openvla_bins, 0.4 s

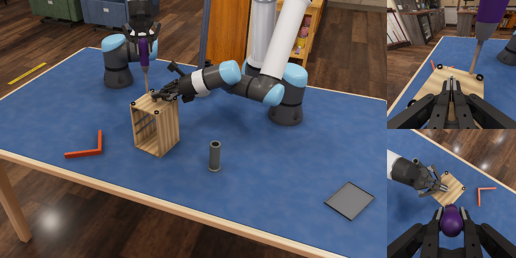R -171 -279 1172, 6 96 28, -98 10 -15, 31. L -125 -122 1212, -89 22 39, 21 -57 79, 2. Camera 845, 0 -81 -59

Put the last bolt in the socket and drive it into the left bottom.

128 129 128 128 128 128 65 128 128 128 128 128 128 0
